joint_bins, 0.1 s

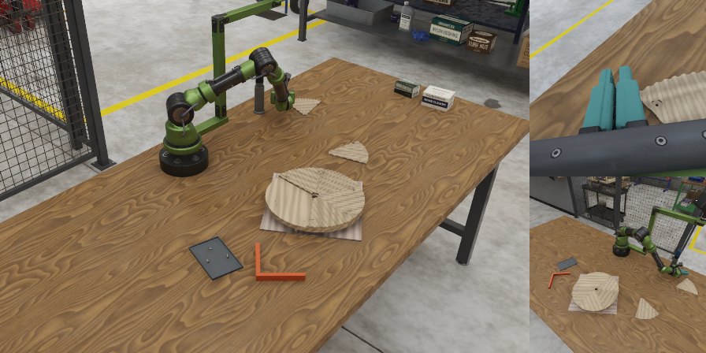R joints -53 59 31 99 91 47 5, -38 579 53, -63 72 -28, 75 66 0, 7. Camera 1272 -1065 1079, -53 63 -57, 76 65 2

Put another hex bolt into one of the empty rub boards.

128 130 127 124 124 128 132 17
